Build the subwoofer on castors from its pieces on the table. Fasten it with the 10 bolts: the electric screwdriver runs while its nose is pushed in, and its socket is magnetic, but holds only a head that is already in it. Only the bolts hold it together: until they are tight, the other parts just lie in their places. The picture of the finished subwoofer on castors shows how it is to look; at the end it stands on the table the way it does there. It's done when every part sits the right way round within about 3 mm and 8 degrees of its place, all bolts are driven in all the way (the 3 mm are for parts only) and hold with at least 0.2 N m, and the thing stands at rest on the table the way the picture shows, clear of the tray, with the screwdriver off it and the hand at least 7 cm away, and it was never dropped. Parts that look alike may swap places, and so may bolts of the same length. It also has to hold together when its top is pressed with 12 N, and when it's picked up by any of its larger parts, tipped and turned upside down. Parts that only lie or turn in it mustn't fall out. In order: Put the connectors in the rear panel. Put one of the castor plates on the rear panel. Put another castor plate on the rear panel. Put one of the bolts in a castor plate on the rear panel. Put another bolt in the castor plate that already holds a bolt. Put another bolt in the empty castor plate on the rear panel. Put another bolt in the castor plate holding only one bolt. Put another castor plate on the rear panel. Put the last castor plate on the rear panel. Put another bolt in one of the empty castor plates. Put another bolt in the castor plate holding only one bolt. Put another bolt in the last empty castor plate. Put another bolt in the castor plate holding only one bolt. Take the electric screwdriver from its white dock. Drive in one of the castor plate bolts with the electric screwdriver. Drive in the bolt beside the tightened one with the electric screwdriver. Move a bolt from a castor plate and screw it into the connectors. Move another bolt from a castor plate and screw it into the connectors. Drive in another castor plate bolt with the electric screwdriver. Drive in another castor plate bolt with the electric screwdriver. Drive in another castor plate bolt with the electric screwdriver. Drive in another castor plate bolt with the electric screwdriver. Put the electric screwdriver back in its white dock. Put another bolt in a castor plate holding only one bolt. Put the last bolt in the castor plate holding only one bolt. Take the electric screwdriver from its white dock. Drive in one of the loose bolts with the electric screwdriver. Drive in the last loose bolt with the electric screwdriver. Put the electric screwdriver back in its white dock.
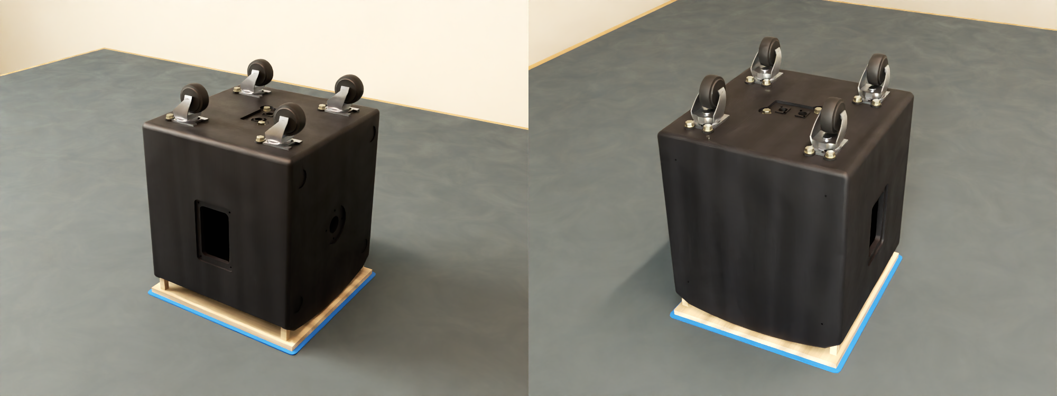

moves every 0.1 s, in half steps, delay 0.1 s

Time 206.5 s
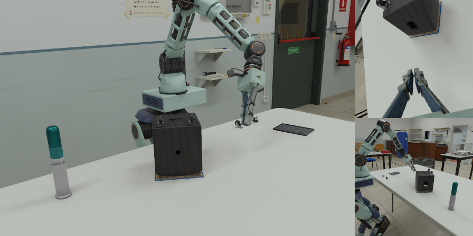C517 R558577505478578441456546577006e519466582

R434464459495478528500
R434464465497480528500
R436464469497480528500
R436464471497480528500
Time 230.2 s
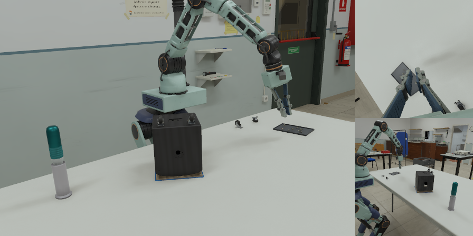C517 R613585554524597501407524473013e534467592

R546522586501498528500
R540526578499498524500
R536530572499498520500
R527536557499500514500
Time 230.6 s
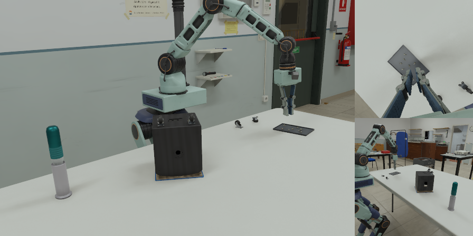C517 R622591571505600501404506472013e550474599

R518538539498500508500
R509536520
R502528508
R500516500
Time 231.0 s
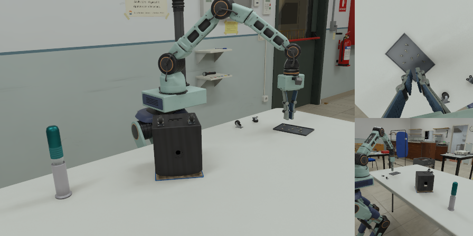C517 R624598577501600500404501472013e555477602

hold
hold
hold
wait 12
R498502502
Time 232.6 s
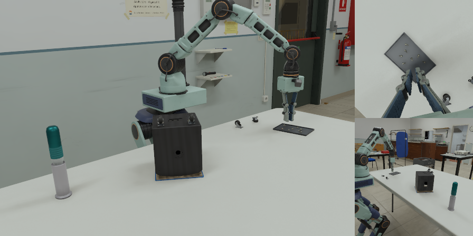C517 R624599577502600500404502472013e555478601

R496506504
R496510504500502500500
R496510504
R498510504
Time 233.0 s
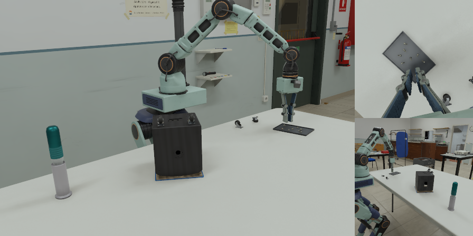C517 R623600577502600500404502473013e555478601

R498510506
R496510506
R496508504
R498508504500502500500
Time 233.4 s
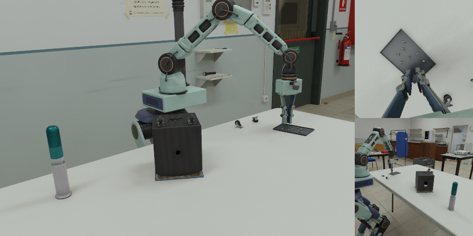C517 R623603579502600500404502472012e556478602

R500510504
R500512502
R498512500
R498508500
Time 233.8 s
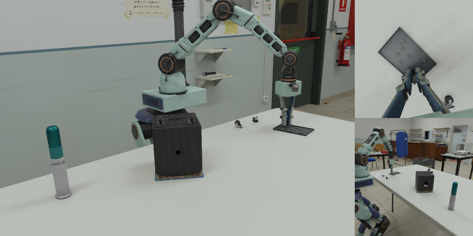C517 R622605579502600500404502473013e557479602

R500504500
hold
R502504500
R500504500
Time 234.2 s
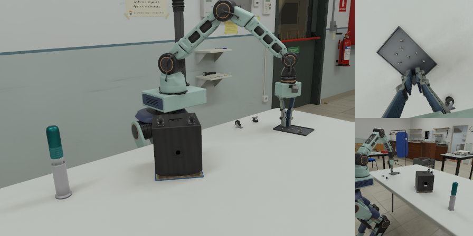C517 R622606579502600500404502473013e557480601

R500504500
R500502500
R500504500
R500504500
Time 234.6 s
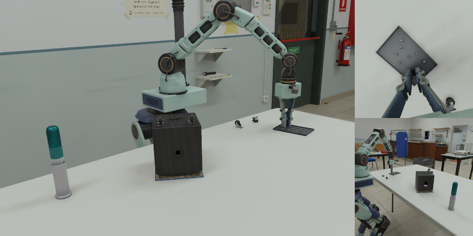C517 R622607579502600500404502473013e557480601

R500500500
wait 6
R500500500500500500488
hold
R500502500
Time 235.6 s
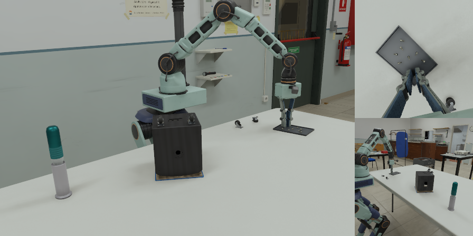C517 R622607579502600500404502473007e557480601

hold
hold
hold
hold
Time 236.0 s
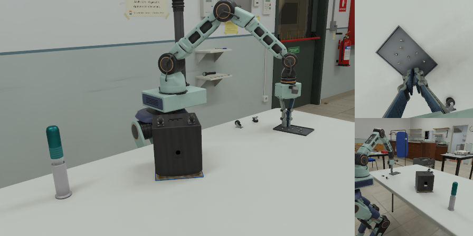C517 R622607579502600500404502473006e557480601

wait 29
R500498498
R498484496
R491468490502500498500
R477456477502500496500
R462452462502500492500
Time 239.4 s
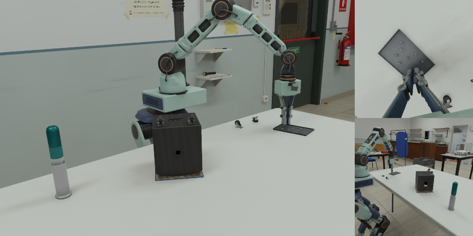C517 R621602578503600501404503473006e555478601

R449448449501500488500
R441446439501502486500
R438446433501502486500
R438446431499502484500
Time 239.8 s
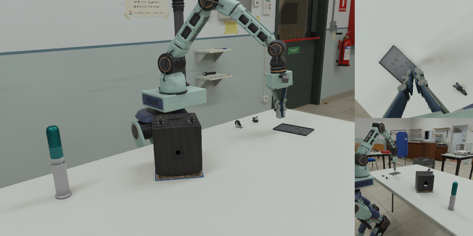C517 R610590566513599501404513474006e542468598

R438446431495504484500
R436444433493504482500
R437446435491504482500
R437448437489506483500
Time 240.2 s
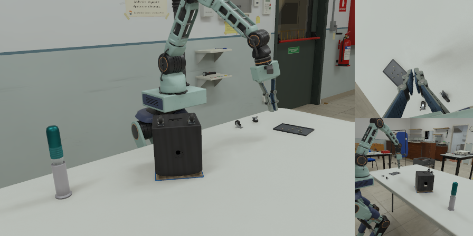C517 R596578551526596497406525476006e524460598

R437448439487506485500
R433450439485508485500
R433454439483510485500
R433458439479510487500
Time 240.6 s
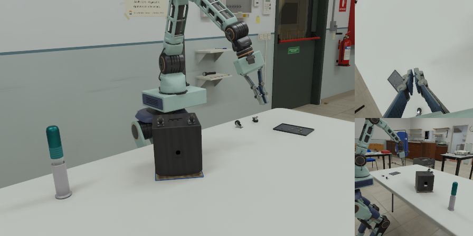C517 R580566535539591484409535478006e508453605

R433462439478512491500
R429464442478514493500
R425466444476514495500
R425470446476516497500
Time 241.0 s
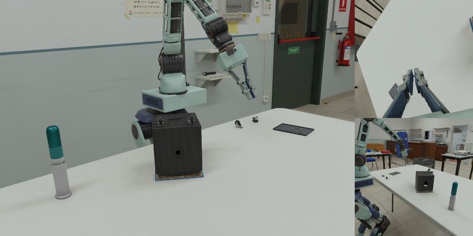C517 R567559523542585467409537480006e503450611

R425472448476516501500
R423474450474518503500
R419480452474520505500
R420488456478518507500
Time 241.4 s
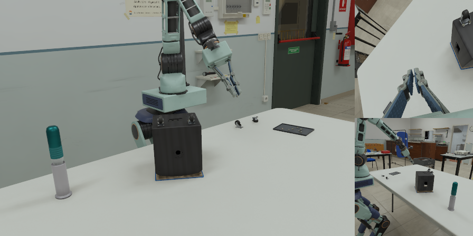C517 R548552511535575444407533486006e499448619

R428492462482516509500
R436496467484516509500
R444498471486514509500
R455502478490510509500
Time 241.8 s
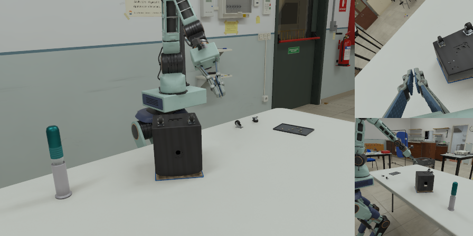C517 R534550503524570432404526493006e498448619

R465504486494510506500e516500499
R467504488494510506500
R465502486492510506500
R467502486494508506500
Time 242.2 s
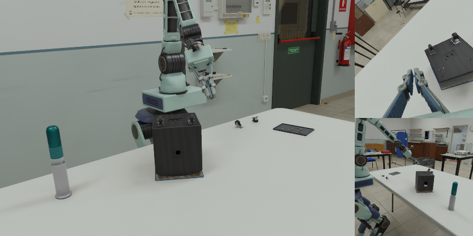C517 R528551500518568429403522497006e500448619

R449504479492512508500
R426504470491518512500
R412506466489520517500e541510480
R410506465489520517500
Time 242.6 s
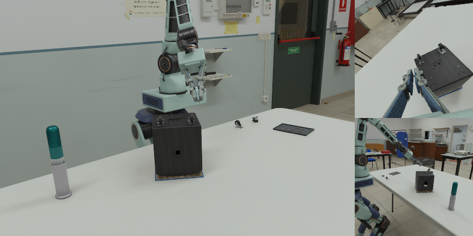C517 R513551494503563423401514507006e507449616

R412508462491518516500
R418508462495518514500
R432508463497514512500
R446510465497512510500
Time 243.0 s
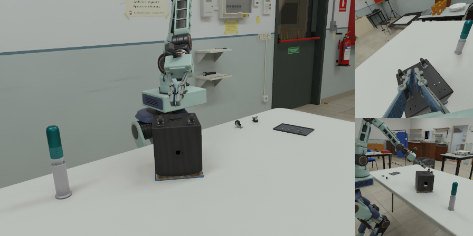C517 R497552487489559420402505518006e513452611

R460514466
R476518469
R487512481
R496506492
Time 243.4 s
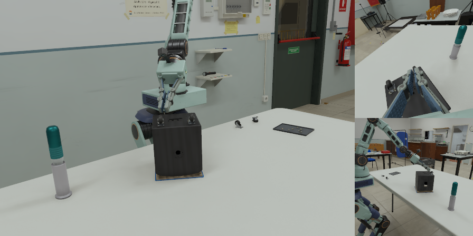C517 R489556480483558420402502522006e515456600

R500500498500500500500
hold
hold
hold
hold
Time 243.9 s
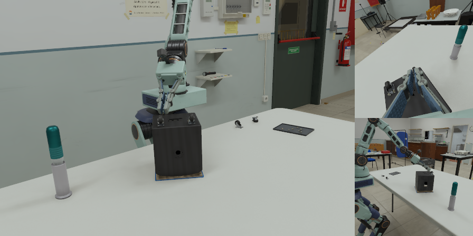C517 R489556479483558420402502522006e515456600

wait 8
R500504500494500502500
R500508500484500505500e515508487
R500510500480500505500
R500510500480500505500
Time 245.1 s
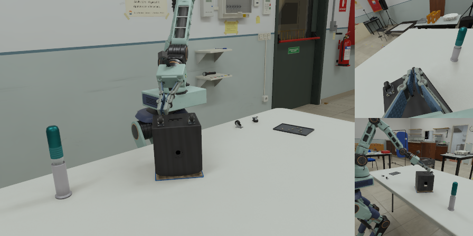C517 R489557479482550415402501521006e517457598

R498512500480500505500
R500510500480500505500
R500508500480500503500
R500510502480500503500
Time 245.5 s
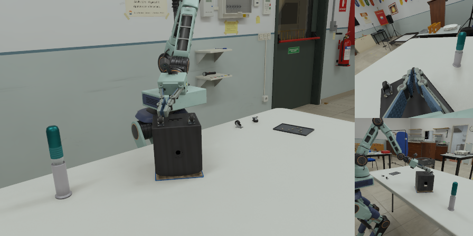C517 R489559479481536409402501521006e521461592

R500510500482500505500
R498510500488502505500
R500510500
R500508500
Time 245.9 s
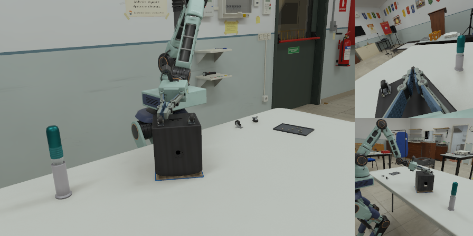C517 R489561479479527406402501522006e525466587

R500506500
R500504500
R502504498
R500504498
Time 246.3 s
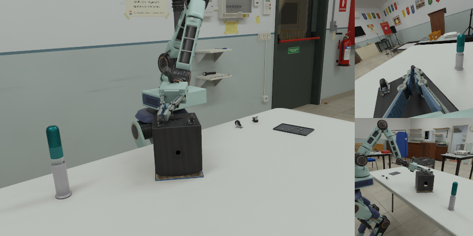C517 R489562479479527406402501522006e526467585

R500504500
R500504500
R500506498
R498504500
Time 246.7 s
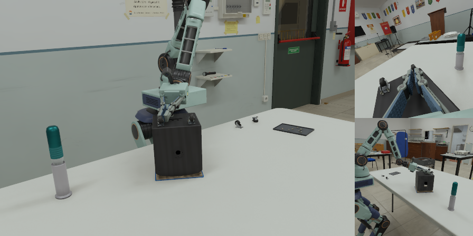C517 R489563479479527406402501522006e526467585

R498504500
hold
R498504498
R498504498
R500500498
